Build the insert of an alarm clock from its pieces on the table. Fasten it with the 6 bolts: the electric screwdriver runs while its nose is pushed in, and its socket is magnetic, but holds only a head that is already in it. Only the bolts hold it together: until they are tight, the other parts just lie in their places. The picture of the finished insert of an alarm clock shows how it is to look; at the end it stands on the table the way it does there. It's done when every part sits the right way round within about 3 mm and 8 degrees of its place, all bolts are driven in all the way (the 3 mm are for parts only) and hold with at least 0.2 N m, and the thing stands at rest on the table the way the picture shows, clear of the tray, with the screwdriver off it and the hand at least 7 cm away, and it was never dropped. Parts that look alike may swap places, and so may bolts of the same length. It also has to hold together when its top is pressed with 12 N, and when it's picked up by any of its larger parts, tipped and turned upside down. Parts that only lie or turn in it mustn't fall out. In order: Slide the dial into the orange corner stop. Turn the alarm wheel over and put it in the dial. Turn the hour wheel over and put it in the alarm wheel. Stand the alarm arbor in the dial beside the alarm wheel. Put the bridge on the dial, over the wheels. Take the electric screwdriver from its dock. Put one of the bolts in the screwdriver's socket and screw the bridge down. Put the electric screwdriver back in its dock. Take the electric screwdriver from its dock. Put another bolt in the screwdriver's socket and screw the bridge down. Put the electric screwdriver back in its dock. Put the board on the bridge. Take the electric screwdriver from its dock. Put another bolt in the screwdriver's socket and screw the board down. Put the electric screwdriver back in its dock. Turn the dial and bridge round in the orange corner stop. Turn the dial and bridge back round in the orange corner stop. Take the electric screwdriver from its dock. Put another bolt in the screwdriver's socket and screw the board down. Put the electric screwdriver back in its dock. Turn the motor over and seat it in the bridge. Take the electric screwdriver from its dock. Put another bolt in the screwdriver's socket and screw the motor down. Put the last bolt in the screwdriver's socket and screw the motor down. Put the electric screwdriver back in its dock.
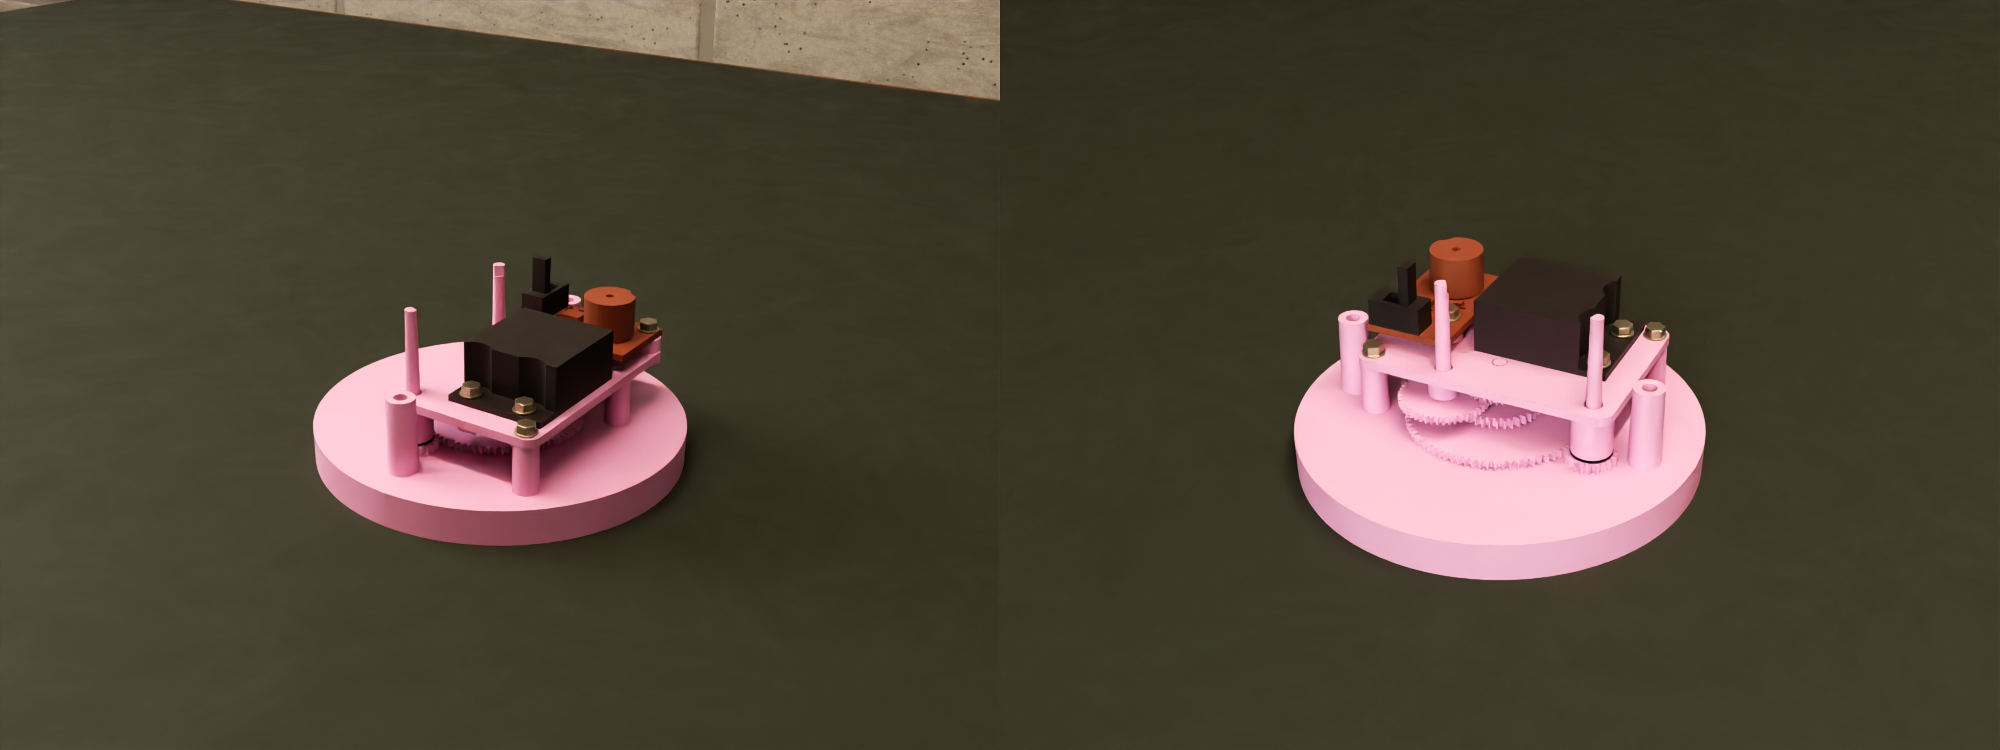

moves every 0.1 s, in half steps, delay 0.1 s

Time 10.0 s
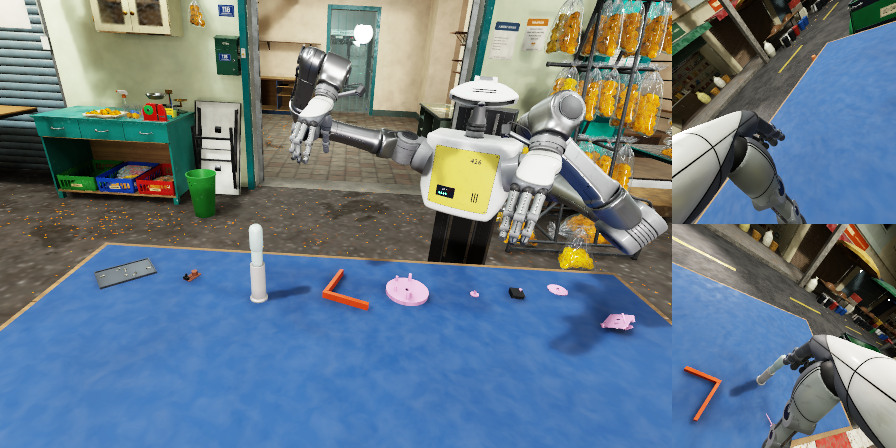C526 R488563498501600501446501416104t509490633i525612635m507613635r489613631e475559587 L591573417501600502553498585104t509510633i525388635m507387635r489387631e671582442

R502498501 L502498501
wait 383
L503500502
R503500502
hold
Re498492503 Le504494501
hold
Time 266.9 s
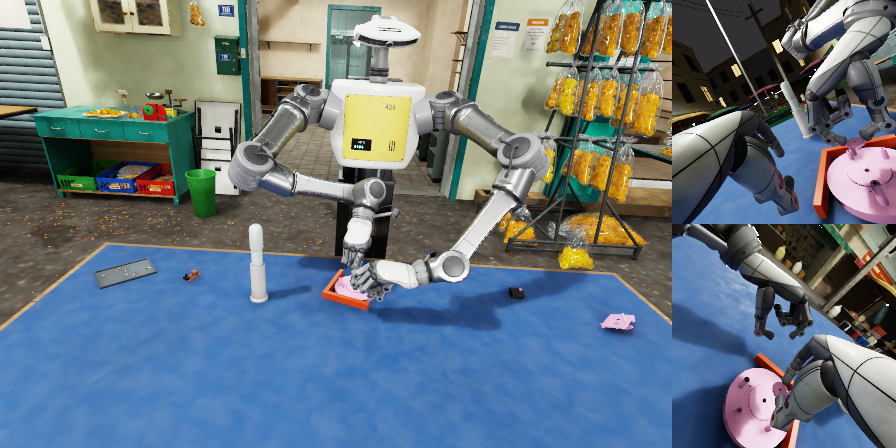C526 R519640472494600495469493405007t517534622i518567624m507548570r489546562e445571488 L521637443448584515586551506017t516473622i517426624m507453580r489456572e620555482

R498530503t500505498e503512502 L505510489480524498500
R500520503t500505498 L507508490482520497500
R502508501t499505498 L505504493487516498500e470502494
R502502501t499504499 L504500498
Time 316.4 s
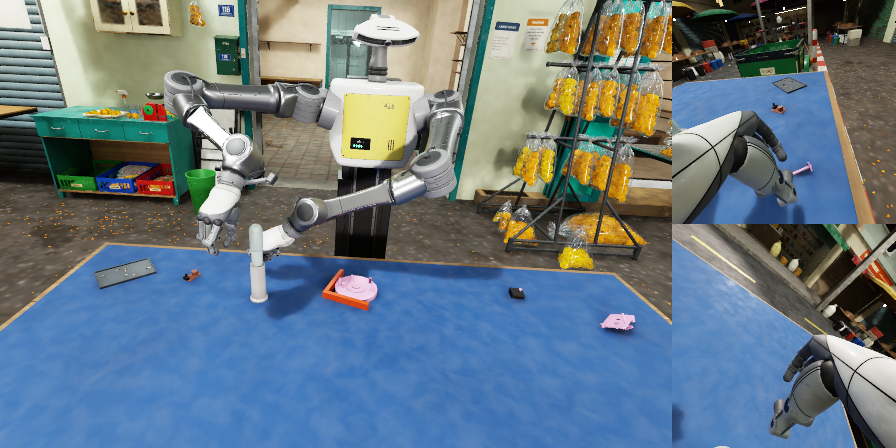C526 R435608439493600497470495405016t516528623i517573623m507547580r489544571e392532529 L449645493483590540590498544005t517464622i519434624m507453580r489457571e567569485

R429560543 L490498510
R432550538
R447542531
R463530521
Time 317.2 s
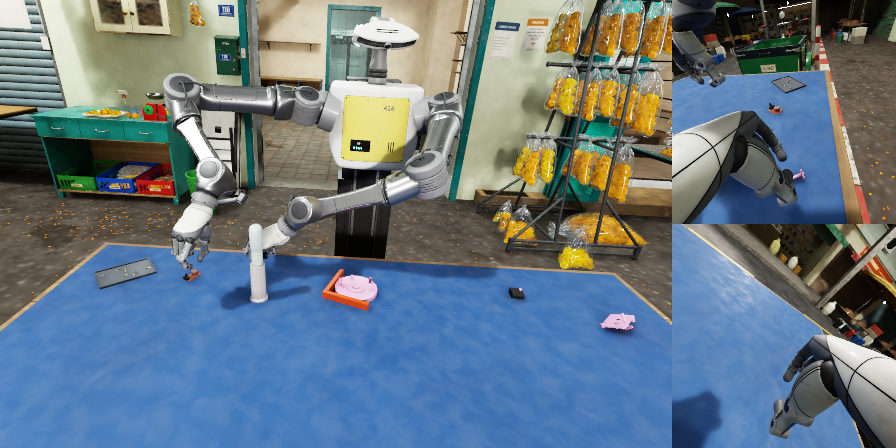C526 R415624449493600497470495405016t516528623i517573623m507547580r489544571e385536543 L446645495483590541589496545005t517464622i519434624m507453580r489457571e563571486

hold
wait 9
L502500504
L501506506
L499514509
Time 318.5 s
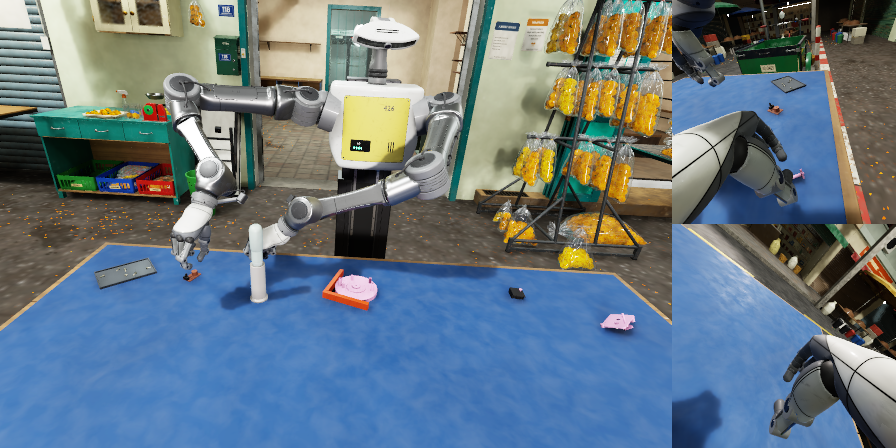C526 R415624449493600497469495405016t516528623i517573623m507547580r489544571e385536543 L446646495483590541589496545005t517464622i519434624m507453580r489457571e563571486

L498524513502498501500
L499528516
L499524512
L500518507
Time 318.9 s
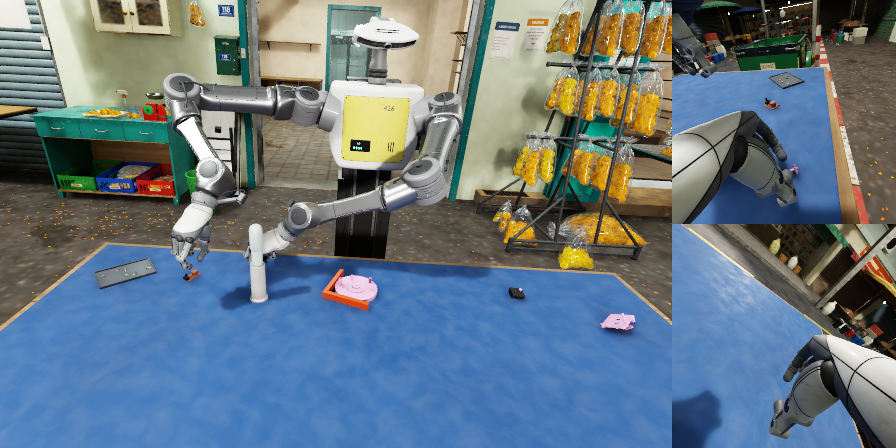C526 R415624449493600497469495405016t516528623i517573623m507547580r489544571e385536543 L446651498483589542589496546005t517464622i519434624m507453580r489457571e563576488

L501512508
L503508507
hold
L502500501
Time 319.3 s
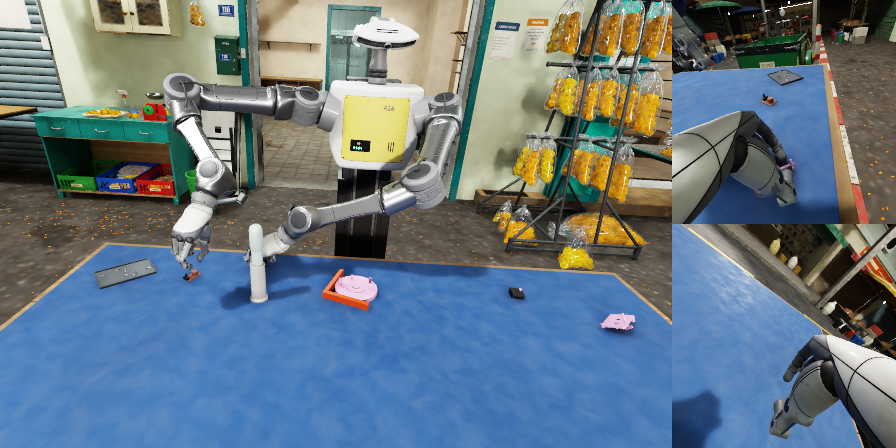C526 R415624449493600497469495405016t516528623i517573623m507547580r489544571e385536543 L445654498483589542589496546005t517464622i519434624m507453580r489457571e562579490

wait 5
L502498501
hold
L502498501
hold
hold
hold
hold
Li500501500
Lt501496500i500504500
Lt501495500i500505500
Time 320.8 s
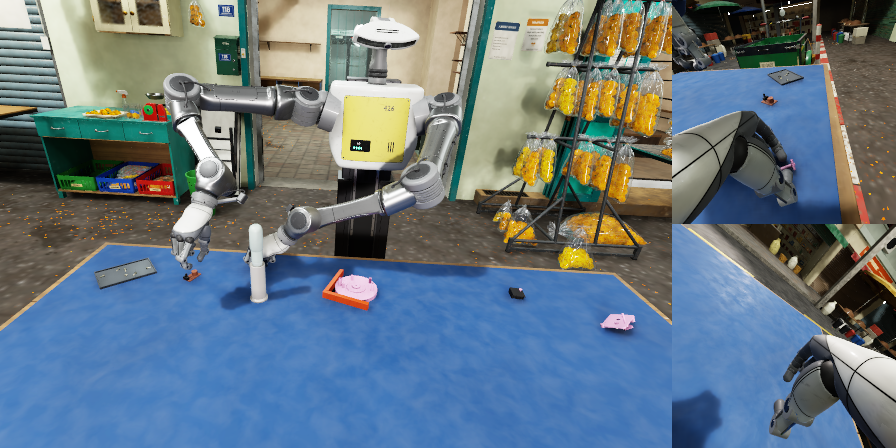C526 R415624449493600497469495405016t516528623i517573623m507547580r489544571e385536543 L445654498483589541589496546005t517464622i519434624m507453580r489457571e562579490

Li500505500
Lt501495500i501506500
Lt501495500i501506499
Lt501495500i501505499
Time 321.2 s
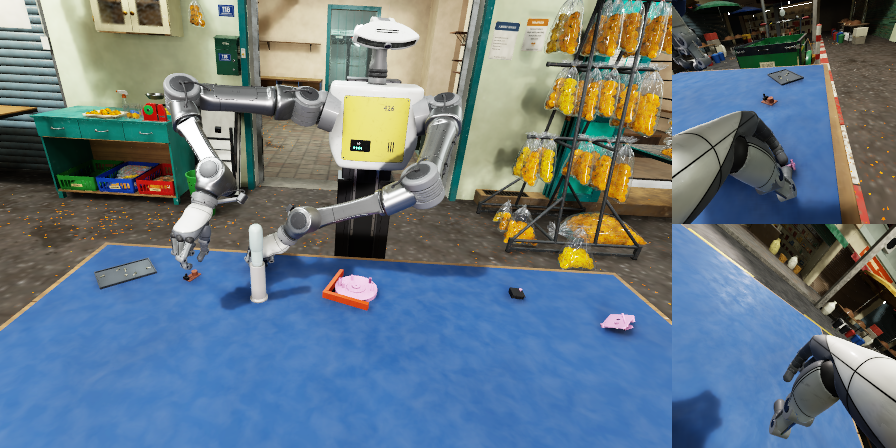C526 R415624449493600497469495405016t516528623i517573623m507547580r489544571e385536543 L445654498483589541589496546000t518459622i519440624m507453580r489457571e562579490

Lt500499500i500502499
Lt500497498i500504498m500500498r500500498
Lt500497498m500500496r500500497
Lt501495498i501505498r500500497
